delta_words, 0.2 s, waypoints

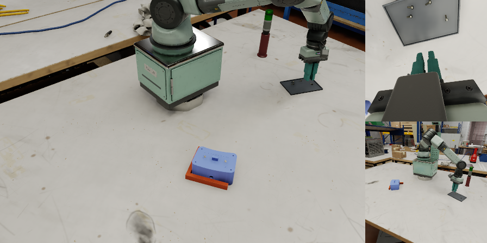R 500 736 1138, 3 99 -12, 98 0 21, 11. Camera 816, 0 65 76, 100 0 0

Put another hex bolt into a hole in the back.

R right 22 down 16 away 40 tipaway 4 ccw 8 tipleft 2
